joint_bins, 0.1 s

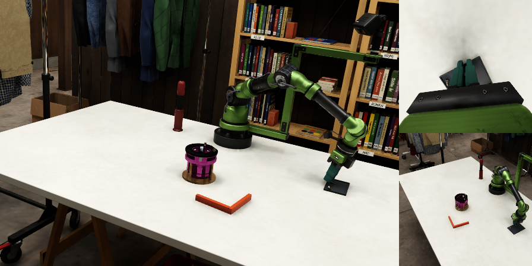R joints -55 58 29 68 -51 91 -16, 164 456 22, -8 -26 -96, -96 28 0, 8. Camera 1676 620 633, -86 -40 -32, -45 89 9

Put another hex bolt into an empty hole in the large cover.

128 127 128 128 128 129 128 0
